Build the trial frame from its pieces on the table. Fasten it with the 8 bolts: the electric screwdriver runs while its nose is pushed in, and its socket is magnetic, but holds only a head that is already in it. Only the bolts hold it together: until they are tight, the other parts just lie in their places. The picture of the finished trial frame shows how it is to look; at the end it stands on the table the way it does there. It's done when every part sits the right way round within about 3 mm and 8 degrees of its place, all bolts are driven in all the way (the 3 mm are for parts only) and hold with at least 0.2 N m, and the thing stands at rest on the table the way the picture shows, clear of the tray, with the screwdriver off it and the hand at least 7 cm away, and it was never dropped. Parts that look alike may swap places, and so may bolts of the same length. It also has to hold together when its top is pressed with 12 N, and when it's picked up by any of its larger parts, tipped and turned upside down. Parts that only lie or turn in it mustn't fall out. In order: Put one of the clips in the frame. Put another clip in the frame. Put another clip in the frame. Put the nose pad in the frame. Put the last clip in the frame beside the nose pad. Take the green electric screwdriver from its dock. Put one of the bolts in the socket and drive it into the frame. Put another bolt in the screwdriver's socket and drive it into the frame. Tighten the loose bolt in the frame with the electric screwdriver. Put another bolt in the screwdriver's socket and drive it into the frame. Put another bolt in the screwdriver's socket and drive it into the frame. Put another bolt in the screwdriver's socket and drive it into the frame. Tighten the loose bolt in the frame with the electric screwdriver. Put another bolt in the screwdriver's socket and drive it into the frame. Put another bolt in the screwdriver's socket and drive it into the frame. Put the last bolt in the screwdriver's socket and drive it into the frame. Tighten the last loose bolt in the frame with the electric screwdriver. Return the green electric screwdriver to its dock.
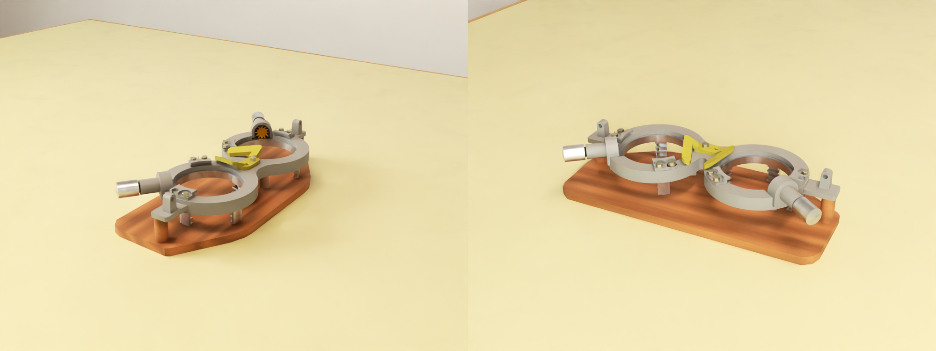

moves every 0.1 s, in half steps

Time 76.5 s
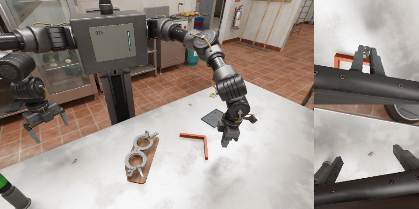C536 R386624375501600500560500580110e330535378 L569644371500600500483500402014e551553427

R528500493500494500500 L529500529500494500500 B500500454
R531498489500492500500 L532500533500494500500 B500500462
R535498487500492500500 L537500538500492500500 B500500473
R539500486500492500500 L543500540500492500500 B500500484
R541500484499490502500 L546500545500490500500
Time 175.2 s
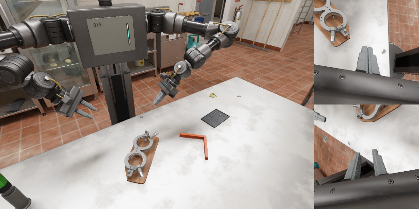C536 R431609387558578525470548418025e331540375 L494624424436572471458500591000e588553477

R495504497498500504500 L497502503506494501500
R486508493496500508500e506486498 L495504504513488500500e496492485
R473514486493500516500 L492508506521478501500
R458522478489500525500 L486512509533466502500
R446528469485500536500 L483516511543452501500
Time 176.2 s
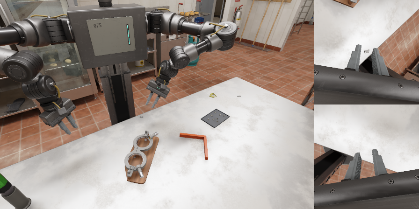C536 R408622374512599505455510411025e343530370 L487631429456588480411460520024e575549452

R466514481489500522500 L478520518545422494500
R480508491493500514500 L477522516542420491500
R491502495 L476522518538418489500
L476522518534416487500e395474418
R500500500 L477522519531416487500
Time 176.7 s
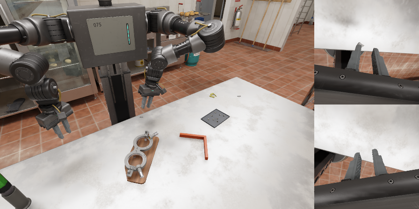C536 R403624371501600500454500411025e348529368 L481637433474596488420471448024e552543429

L478522518527414485500e391482437
Re498508501 L480522517524416485500
L479516515518420485500
L483514514514432486500
L486506509510446487500
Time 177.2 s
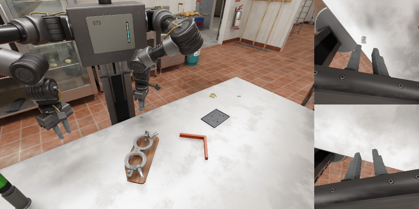C536 R403624371501600500454500411025e348529368 L476642438493600497478495403024e526541416

L492508509505462491500
R501500502 L495504507503478495500
L498502501502490496500e483494496
Re501500502
L500500500500500500500
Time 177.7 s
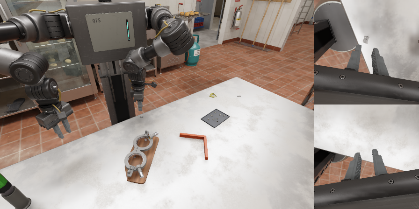C536 R403623371501600500454500411025e348529368 L474643439500600500503500400024e518540414

hold
hold
hold
hold
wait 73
L500502500
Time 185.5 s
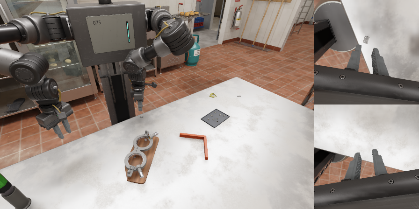C536 R403624371501600500454500411025e348529368 L474643439500600500503500400024e518540414

L500508500
L501516502
L500524503500502500500
L500534503
L498540501500502500500
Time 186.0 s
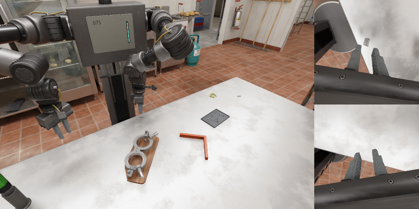C536 R403624371501600500454500411025e348529368 L474649439500600500502500400024e519546414

L500540500498502501500e516554510
L500538500e521558513
L503532500500502500500
L501522502
L498514501
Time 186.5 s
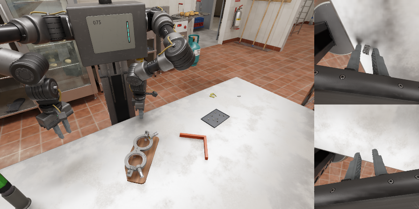C536 R403624371501600500454500411025e348529368 L474658439500600500500500400024e522557417

L498508501
L500504500
hold
L500502500500500500497
hold
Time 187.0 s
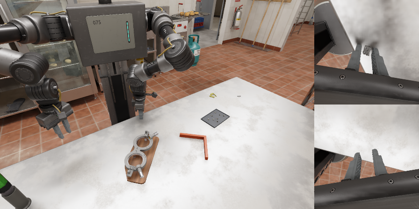C536 R403624371501600500454500411025e348529368 L474659439500600500500500400021e522558417

hold
L501502502500500500497
hold
L500502500500500500497
hold
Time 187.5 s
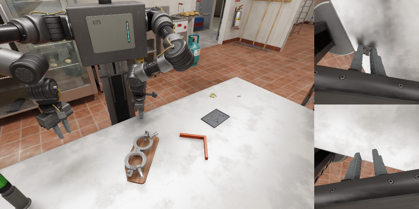C536 R403624371501600500454500411025e348529368 L474659439500600500500500400016e521558417

L500502500500500500497
hold
L500502500500500500497
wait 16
L500500500
L500498500
L500492497
L500480497
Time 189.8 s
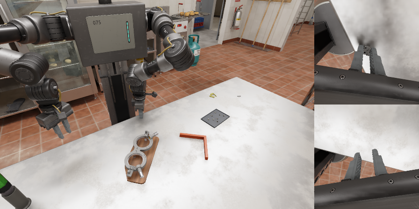C536 R403624371501600500454500411025e348529368 L474658439500600500500500400015e521558417

L501468494500504500500
L501452486500508500500
L502438475500514500500
L505430462500520500500
L507430452500524500500
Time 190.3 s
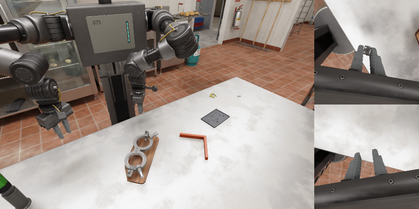C536 R403624371501600500454500411025e348529368 L474643432500600500488500401015e523544415

L510436443500530500500
L509448433500532500500
L510462421501534502500e518450509
L512474412501536502500
L513488403500538500500
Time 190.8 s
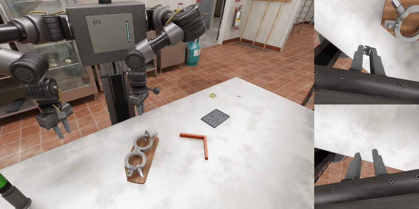C536 R403624371501600500454500411025e348529368 L477632414499600501461500408015e528529417

L512496399500538500500
L513498400497538500500
L513498400497538500500
L513502400500540500500e463494489
L510508403500538500500
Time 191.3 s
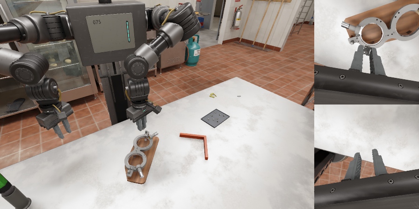C536 R403624371501600500454500411025e348529368 L481631384499600502428501431015e523527416

L512514404497538500500
L512524412497536500500e457542489
L510532427497530500500e461558491
L506538445500522500500
L503534463499516498500e465548495
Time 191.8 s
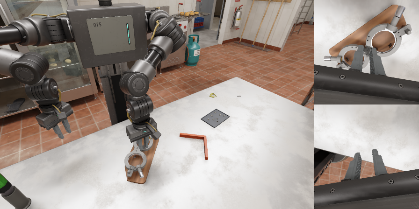C536 R403624371501600500454500411025e347530369 L483639364499600502412500453015e510538413

Re505494496 L501532479497510500500
L501524492e490534500
L502514499
hold
hold
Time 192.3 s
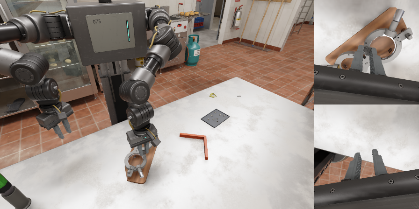C536 R403624371501600500454500411025e348529368 L483644363499600500410499456015e507545413

hold
hold
hold
hold
hold
L500500500
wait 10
L500504500
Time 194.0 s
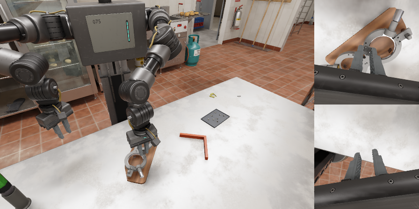C536 R403624371501600500454500411025e348528368 L483643362499600500410500455015e507545413

L500508500500502500500
L500514500
L500516500
L500516500
L500514500
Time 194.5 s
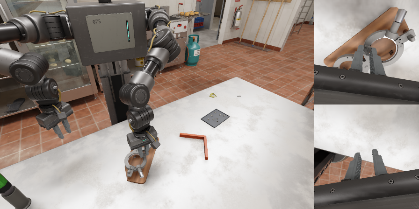C536 R403624371501600500454500411025e348528368 L483647362499600500410500456015e506548413

L498510501e496518501
L498506501
hold
hold
hold
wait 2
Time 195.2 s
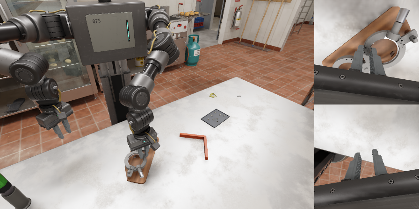C536 R403624371501600500454500411025e348528368 L483649363499600500410500456015e505550413

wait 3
L502500499
hold
L501502502
L501502502
hold
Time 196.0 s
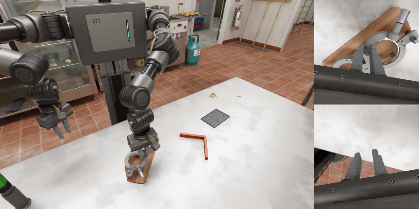C536 R403624371501600500454500411025e348528368 L483649362499600500410500456015e505551413

hold
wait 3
L500500500501500502511
hold
hold
hold
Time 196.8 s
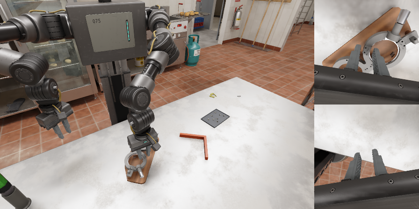C536 R403624371501600500454500411025e348528368 L484649362499600501410499456026e505551413

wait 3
L500498500
L500494500
L498492501
L500488503
L500480500
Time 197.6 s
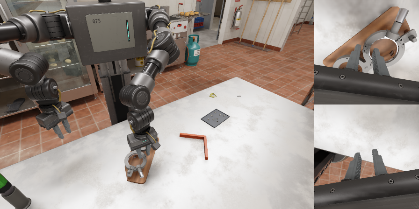C536 R403624371501600500454500411025e348528368 L483647363499600501410499456026e506549413

L502474499
L500470500
L501470502
L500476500
L500486500
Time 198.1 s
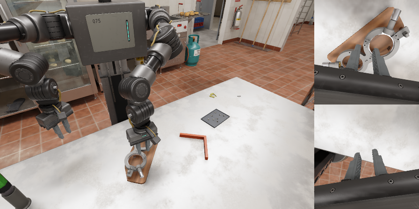C536 R403624371501600500454500411025e348528368 L483640362499600501410499456026e508544413

L500494500
hold
hold
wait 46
L501500502500500500535
L505500506
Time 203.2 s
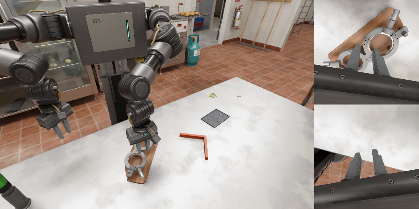C536 R403624371501600500454500411025e348528368 L483639362499600501410499456026e508544413

L512500514500498500500
L523500525500492500500
L533500537500488500500
L546502555500484500500
L553502567500482500500
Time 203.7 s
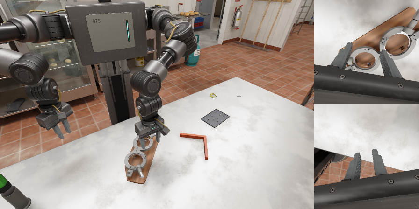C536 R403624371501600500454500411025e348528368 L492640373499600500415500447061e523542415

L563502575500480500500
L570502577500478500500
L568502576501478502500
L567502577503478500500
L564504577503478500500e578498550
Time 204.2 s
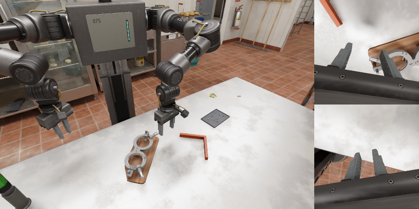C536 R403624371501600500454500411025e348528368 L509640391499600500426499433061e549543427

L564506577502478499500
L565504576500478500500
L567502574500478500500
L570502577503478500500
L567502577503478500500e562496571
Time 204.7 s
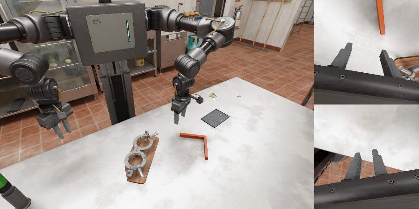C536 R403624371501600500454500411025e348529368 L529641414499600500444500417061e570543444

L565502576500478500500
L564502574500478500500
L570502577502478499500
L572504581502478499500
L570504577500478500500e543496599
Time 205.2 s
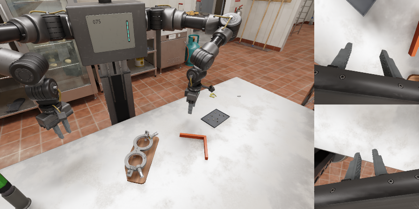C536 R403624371501600500454500411025e348529368 L547642435499600500462500407061e585543469

L567504577500478500500
L567502577500478500500
L568502579500478500500
L567504577502480499500
L568504576502478499500e509492604
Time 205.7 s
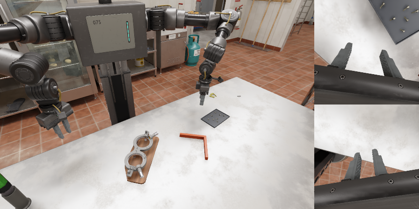C536 R403624371501600500454500411025e348529368 L565643456499600500482500402061e593543498

L565500576500478500500
L565500578500478500500
L564504577500478500500
L565504576500478500500
L563504575502478499500e483504587
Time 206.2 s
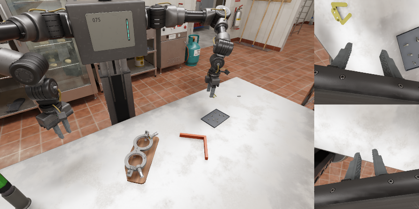C536 R403624371501600500454500411025e348528368 L583643477499600500503500400061e591541526

L560502572502480499500
L551500564500482500500
L541500552500484500500
L531502537502490499500e488504533
L519500520500494500500
